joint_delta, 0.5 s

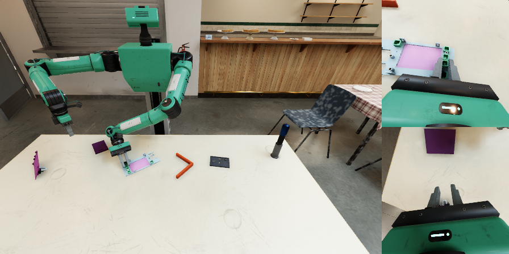R joints 90 67 -99 111 -93 82 -93, 522 -374 941, 0 0 -100, 68 73 0, 28. L joints 67 -8 -111 73 26 -99 -54, 606 -75 781, 70 43 -57, 52 -85 -1, 16. Torso joints 650. Base. Camera 1297 273 1510, -83 2 -56, 1 100 1

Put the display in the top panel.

R508503506505504508506503 L502502500507498495503515 B500500500
